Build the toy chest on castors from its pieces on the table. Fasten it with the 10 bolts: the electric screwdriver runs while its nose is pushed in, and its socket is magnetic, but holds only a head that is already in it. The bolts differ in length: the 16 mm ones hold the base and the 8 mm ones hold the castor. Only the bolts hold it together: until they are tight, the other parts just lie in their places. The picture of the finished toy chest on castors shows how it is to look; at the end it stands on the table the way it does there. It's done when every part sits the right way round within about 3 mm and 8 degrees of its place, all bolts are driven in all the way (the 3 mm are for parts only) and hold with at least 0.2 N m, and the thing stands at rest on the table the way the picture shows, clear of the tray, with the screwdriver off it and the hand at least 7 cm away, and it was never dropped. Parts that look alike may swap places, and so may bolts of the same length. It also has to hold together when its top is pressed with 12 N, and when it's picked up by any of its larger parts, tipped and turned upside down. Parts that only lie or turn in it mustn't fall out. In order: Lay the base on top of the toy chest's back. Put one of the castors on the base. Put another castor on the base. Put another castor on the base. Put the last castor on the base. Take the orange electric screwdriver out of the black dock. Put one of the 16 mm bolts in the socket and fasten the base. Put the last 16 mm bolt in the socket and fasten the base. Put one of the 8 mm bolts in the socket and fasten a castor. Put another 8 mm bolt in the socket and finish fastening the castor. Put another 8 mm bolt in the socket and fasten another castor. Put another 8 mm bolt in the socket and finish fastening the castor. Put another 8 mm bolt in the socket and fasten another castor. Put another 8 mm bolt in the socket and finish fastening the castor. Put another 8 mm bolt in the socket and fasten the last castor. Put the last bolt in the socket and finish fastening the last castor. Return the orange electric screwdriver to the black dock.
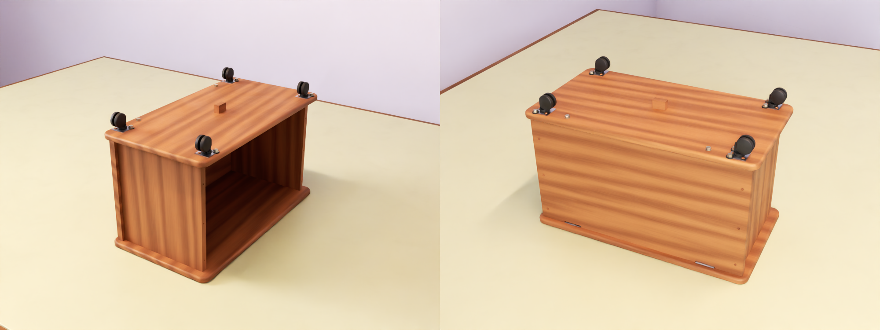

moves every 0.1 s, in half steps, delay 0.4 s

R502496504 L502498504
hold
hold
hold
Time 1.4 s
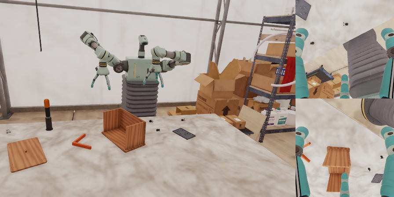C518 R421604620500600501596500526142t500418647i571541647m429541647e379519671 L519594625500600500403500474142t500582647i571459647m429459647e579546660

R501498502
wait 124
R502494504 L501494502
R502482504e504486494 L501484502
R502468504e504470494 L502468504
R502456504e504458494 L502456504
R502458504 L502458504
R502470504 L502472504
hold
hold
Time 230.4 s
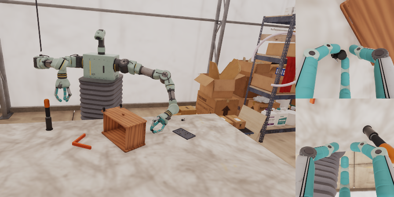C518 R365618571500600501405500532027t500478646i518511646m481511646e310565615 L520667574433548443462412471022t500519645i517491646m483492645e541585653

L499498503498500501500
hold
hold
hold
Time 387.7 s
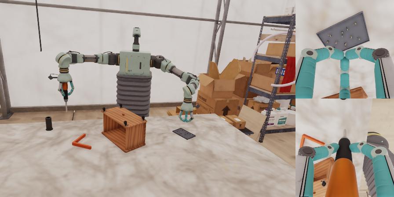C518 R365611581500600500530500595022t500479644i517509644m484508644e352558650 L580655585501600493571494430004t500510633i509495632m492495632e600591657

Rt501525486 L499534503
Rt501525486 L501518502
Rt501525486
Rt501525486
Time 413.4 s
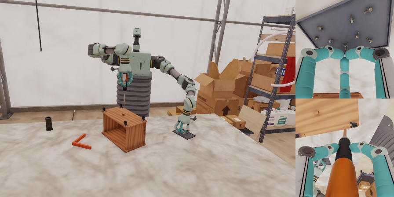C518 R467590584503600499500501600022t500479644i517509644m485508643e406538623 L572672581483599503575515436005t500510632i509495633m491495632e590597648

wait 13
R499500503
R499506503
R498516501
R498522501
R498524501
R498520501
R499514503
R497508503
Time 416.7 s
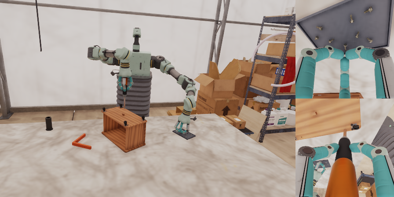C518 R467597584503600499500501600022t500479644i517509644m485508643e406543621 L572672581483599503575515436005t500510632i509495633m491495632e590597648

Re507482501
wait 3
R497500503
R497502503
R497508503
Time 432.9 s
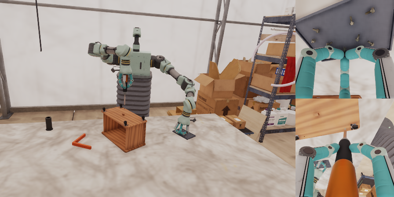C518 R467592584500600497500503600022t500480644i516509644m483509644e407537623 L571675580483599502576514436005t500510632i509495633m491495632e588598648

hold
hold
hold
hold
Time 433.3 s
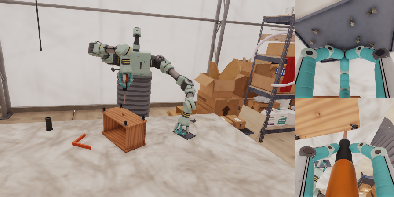C518 R467591584500600498500502600022t500480644i516509644m483509644e407536623 L571676580483599502576515436005t500510632i509495633m491495632e588599648

L497498503
hold
L497500503
hold
L499500503m500500501
Lt500499500i499500500m500500501
hold
Lt500495500i495503500m503502501
L499498503
Lt500495500m503502501
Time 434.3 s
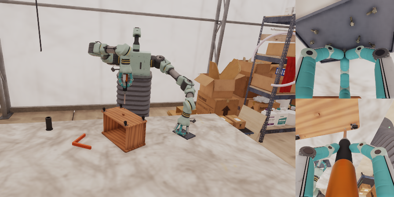C518 R467591584500600498500502600022t500480644i516509644m483509644e407536623 L571677580483599502576515436005t500510632i509495633m492495632e588599648

Lt500499499i498501498m500501500
Lt500497497i496503496m503502497
L498498505t500496496i495504495m504503496
Li494504496
L498498505
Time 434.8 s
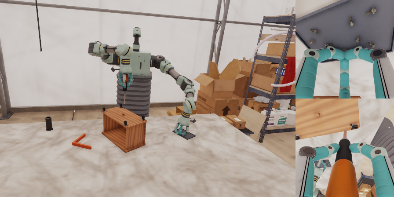C518 R467591584500600498500502600022t500480644i516509644m483509644e407536623 L571676580483599502576515436000t500507634i507496634m493496633e587599647

hold
hold
hold
hold
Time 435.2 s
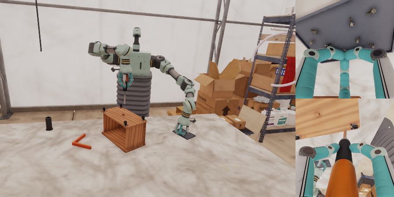C518 R467591584500600498500502600022t500480644i516509644m483509644e407536623 L571677580483599502576515436000t500507633i507496633m494496632e588599648

hold
hold
hold
Li495504496
hold
hold
hold
Le496486486
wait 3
R497494503
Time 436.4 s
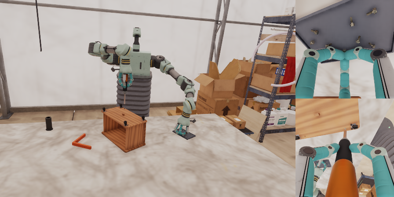C518 R467591584500600498500502600022t500480644i516509644m483509644e407536623 L571677581483599502576514436000t500507633i506496633m494496632e588599648

R498488505501500493500 L499496503
R500480506506500482500 L497492503
R504468509512500467500 L497480503
R506456510517500452500 L497466503498502501500
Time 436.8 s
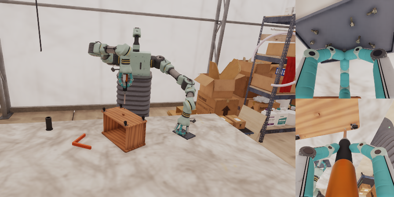C518 R467591584500600498500502600022t500480644i516509644m483509644e407536623 L571677581483599502576514436000t500507633i506496633m494496632e588597647

R509442516522500434500 L492450506496510502500
R510432518526498422500 L484440509494522502500
R512432519529498419500 L469434513489540505500i495505496
R516440517527498424500 L457430516485558506500
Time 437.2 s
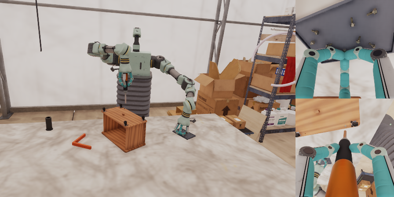C518 R468589584507600500500500600022t500480644i516509644m483509644e405537623 L571676581483599503576515436000t500507633i506496633m494496632e589596647

R523460519521500437500 L445430519480574508500
R529482518517500452500 L438434524476586510500
R534502518511500469500 L435436525474592511500
R536516518 L434436528472594510500
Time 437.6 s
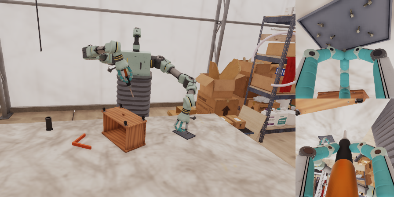C518 R471581587541590512497487599022t500480644i516509644m483509644e394545624 L570669581483598501570513430000t500507633i506496633m494496632e592593649

R530520516 L434436530471596508500
R522518512 L434434530468596507500
L434434530466596508500
R503504507 L434434528466594508500
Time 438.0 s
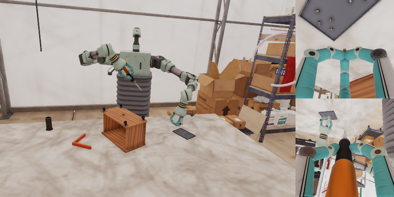C518 R475576589565573521492478597022t500480644i516509644m483509644e390556624 L561659584478598498536506407000t500507633i506496633m494496632e596588651

L433434526466594506500
L431436527463592505500
L428436526462592503500
L427436528460592504500
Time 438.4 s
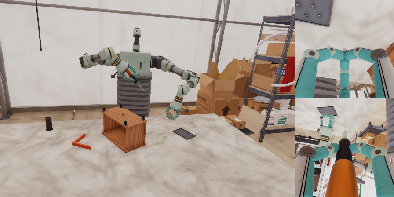C518 R480579591567571523491477597022t500480644i516509644m483509644e391559623 L551650588473596495487491401000t500507633i506496633m494496632e599584653

L428434526460592502500
L430436525458592502500
L433436526457592501500
L434438528457590501500
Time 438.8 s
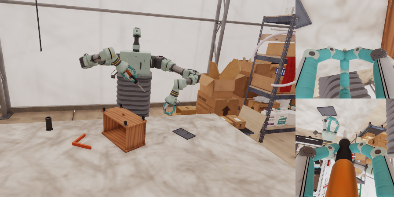C518 R480580591567571523491477597022t500480644i516509644m483509644e391560623 L541640591467594491443473422000t500507633i506496633m494496632e601581654

L434436528454590500500
L433436526454588498500
L432436524451588497500
L432436524451586497500
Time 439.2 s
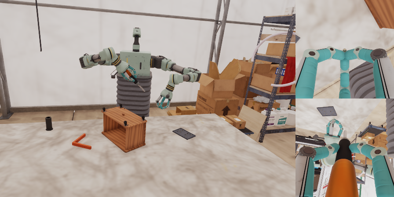C518 R480580591567571523491477597022t500480644i516509644m483509644e391560623 L530631594462592488415460464000t500507633i506496633m494496632e601577653

L436442523453580496500
L444448521459572495500
L456458519468556496500
Ri466481472 L468468516475540497500
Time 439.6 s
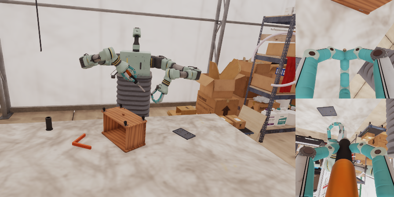C518 R480580591567571522491477597022t500480644i516509644m483509644e391560623 L520622598457589485410459516000t500507633i506496633m494496632e600574651

L480480510485524500500
L490488506
hold
L497496503500502500500
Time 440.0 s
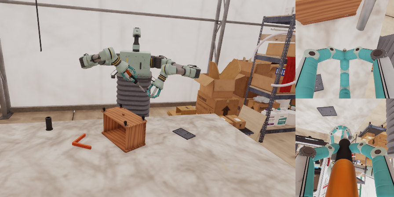C518 R480580591567571522491477597022t500480644i516509644m483509644e391560623 L512614601453587483424470557000t500507633i506496633m494496632e598571648

hold
hold
L499498503
hold
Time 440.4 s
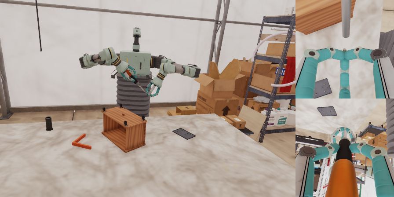C518 R480580591567571522491477597022t500480644i516509644m483509644e391560623 L509612601451586482430474567000t500507633i506496633m494496632e598570648

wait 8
Li496506496
hold
hold
hold
hold
hold
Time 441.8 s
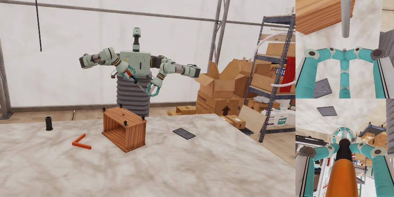C518 R480580591567571522491477597022t500480644i516509644m483509644e391560623 L509612602451586483430474567000t500507633i506496633m494496632e597570648

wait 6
R502500504
R507506506
R514514507i467480472
R518520508499502498500
R519522509
R516518508
R513512510
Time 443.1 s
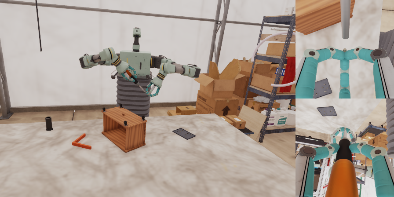C518 R480581591567571522491477597022t500480644i516509644m483509644e391560623 L509612602451586483430474567000t500508633i507496633m494496632e597570648

R509506507 L499496503
R508504508
R505502507
R505502507 L499496503
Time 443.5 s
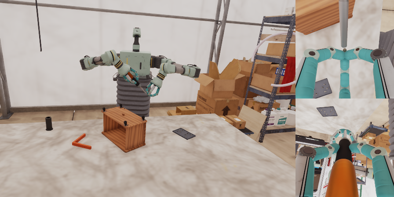C518 R484584592567571522492478597022t500480644i516509644m484509644e392563623 L509612602451586483430474567000t500508633i507496633m494496632e597570648

R505504507
R505504507
R505504507
R505504507
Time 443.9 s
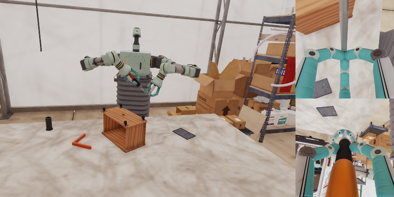C518 R485585592567571522492478597022t500480644i516509644m484509644e392564622 L509612602451586483430474567000t500508633i507496633m494496632e597570648

R507506506
R508506508
R508506508
R508506508m533481473 Li495504496
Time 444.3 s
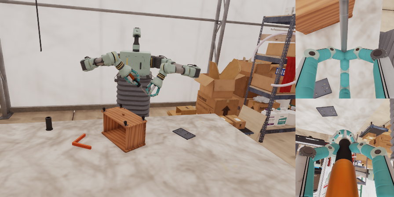C518 R485586593567571522492478597022t500480644i516509644m484509644e393564622 L509612602452586483430474567000t500508633i506496633m494496632e598570648

hold
R507504506
Ri466481472 Lt500495497i494506494m505503497
Lm506503497
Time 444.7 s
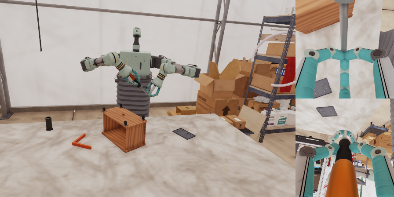C518 R486587593567571522492478597022t500480644i516509644m484509644e393565622 L510612602452586483430474567000t500507633i506496633m494496632e598570648

Lt500495496i493507493m506504496
R502500506 Lt500494496i492508492m507504495
Li491508492m508505495
Re502486499 Lt500493495i491509491m508505494
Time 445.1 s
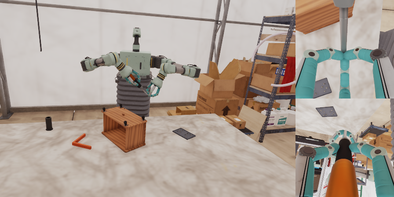C518 R487587593567571522492478597022t500480644i516509644m484509644e393565622 L510612602452586483430474567000t500507633i506493634m493496632e598570648

Li490509491m509505494
L494492500500500496500t500495497i493508493m507504496
L494492502502500488500t500497498i495507495m504503498
L494492500502502480500
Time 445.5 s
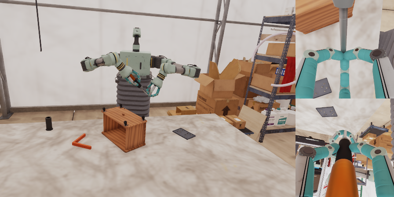C518 R487587593567571521492478597022t500480644i516509644m484509644e393565622 L510612602452586483430474567000t500506632i506493634m494496632e598570648

L494488500502504473500
L493490499495510478500
L496490500485518489500m505503497
L496494500477520507500
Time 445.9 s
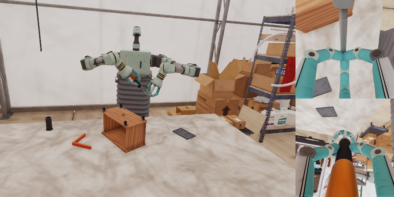C518 R487588593567571521492478597022t500480644i516509644m484509644e393563622 L510612602454587484429475566000t500506633i506493634m494496632e597568647

L498496501475518523500
L498498501482508536500
L496498502492496542500
L494496502504484540500
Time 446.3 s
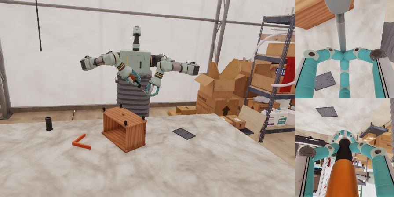C518 R487588593567571521492478597022t500480644i516509644m484509644e393563622 L510612602462591484431484570000t500506633i506493635m493496632e594564644

L493496503517476530500
L493494503526472515500t500496497i494507493
L493492503532472500500t500495497i493508493m506504496
L493488503530480483500i492508492m507504495
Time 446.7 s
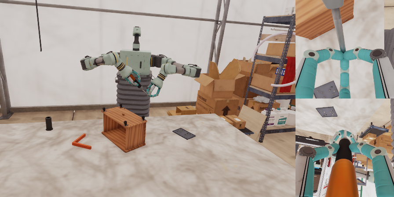C518 R487588593567571521493478597022t500480644i516509644m484509644e393563622 L510612602447582479436479574000t500506633i506493635m494496632e599570650

L493486503526490468500t500494496
L494486500514502462500
L494486500503514460500i491509491m508505494
L496490500491518473500t500494496i490509491
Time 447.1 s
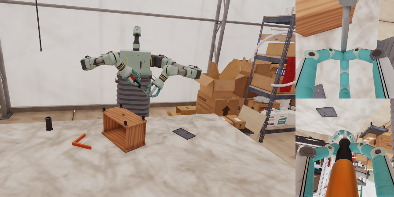C518 R487588593567571521493478597022t500480644i516509644m484509644e393563622 L509612602444580481429465561000t500506632i506493635m494496632e601573652

L496492500484518492500t500496497i493508493m506504496
L498494501482512510500t500497498i494507494m505503497
L498496501484508520500
L498496501489504520500
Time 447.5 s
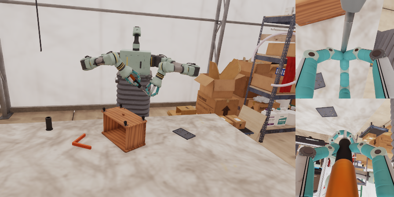C518 R487588593567571522492478597022t500480644i516509644m484509644e393563622 L510612602459590488424473559000t500506632i506493635m494496632e595567645

hold
hold
hold
hold
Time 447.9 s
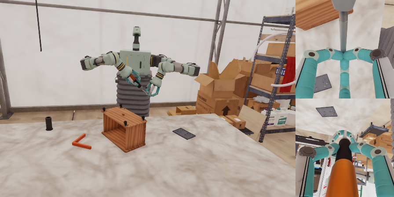C518 R487588593567571521492478597022t500480644i516509644m484509644e393563622 L510612602456588484428476566000t500506633i506493635m494496632e596566646

hold
Le493510494
hold
L496494502
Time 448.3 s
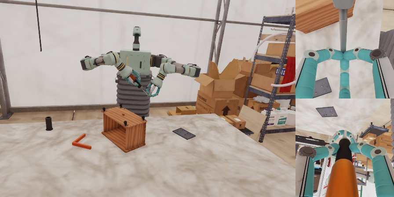C518 R487588593567571521492478597022t500480644i516509644m484509644e393563622 L510612602452586483430474566000t500506633i506493635m494496632e598569648

L499498503
L504502505
L507506506
L509508507
L509510507
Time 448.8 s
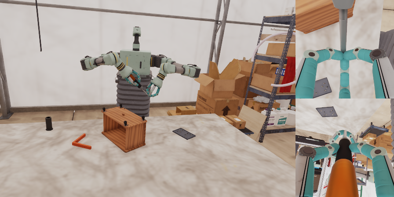C518 R487588593567571521492478597022t500480644i516509644m484509644e393563622 L510612602452586483430474566000t500506633i506493635m494496632e598570648

L512512508t500496497
L515518509t500495497i493505495m506504496
L520522511t500495496i492505494m507504495
L524528512t500494496i492506493
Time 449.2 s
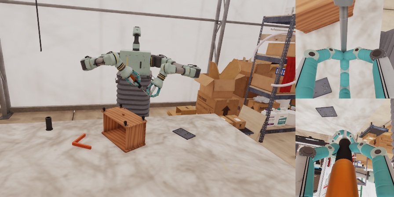C518 R487588593567571522492478597022t500480644i516509644m484509644e393563622 L511613602452586482430474567000t500506633i506494634m494496632e598570649

L524526512i491506493m508505494
L522522510t500493495i491506492m509505493
L515514509i490506492m510505493
Lt500492494i489507491m510506492
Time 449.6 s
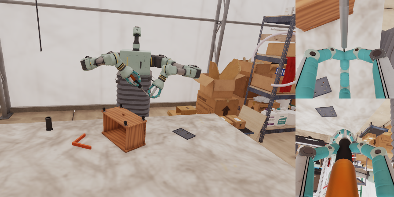C518 R487588593567571522492478597022t500480644i516509644m484509644e393563622 L513616603452586482430474567000t500506633i506496633m493497632e600572651

Li489507490m511506492
Lt500491494i488507490m512506491
Lt500491493i488508489m512507490
L499498503t500490493i487508488m513507490
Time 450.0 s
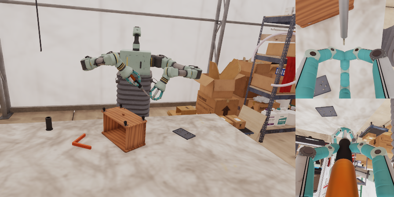C518 R487588593567571522492478597022t500480644i516509644m484509644e393563622 L517620604452586482430474567000t500506632i505496633m493497632e603573655

Lt500490492m514507489
Lt500489492i486509487m514508488
Li485509487m515508488
Lt500488491i485509486m515508487
Li484510485m516509486
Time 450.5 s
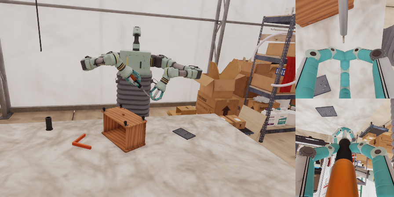C518 R487588593567571522492478597022t500480644i516509644m484509644e393563622 L517620604452586482430474567000t500506632i505497633m494497632e603573655

Lt500488490i484510484
Lt500487490i483510484m517509485
Lt500487489i482511483m518510484
Lt500486489i482511482m518510483
Li481511481m519510482
Lt500485488i481512481m519511482
Li480512480m520511481
Lt500485487i480512479m520511480
Lt500484486i479513478m521512479
hold
Lt500483486i478513477m522512478
